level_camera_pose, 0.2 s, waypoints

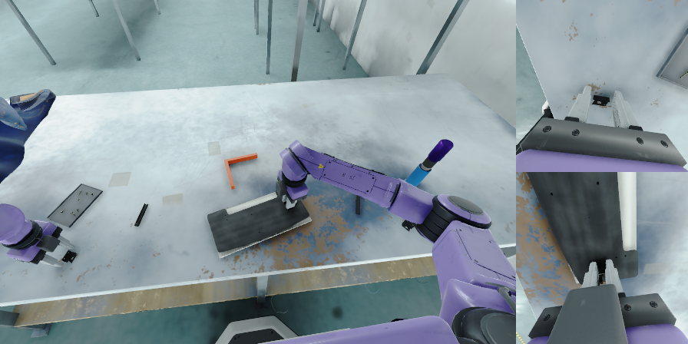R 100 637 383, 0 100 1, -39 -1 92, 16. L -565 662 221, 0 100 0, 16 0 99, 40. Base. Camera 682, 0 78 62, 100 0 0
R525659346500600501461499592016 L359666305500600500516500599040 B500500500

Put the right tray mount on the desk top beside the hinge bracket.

R525660346500600501461499592000 L359667305500600500515500599040
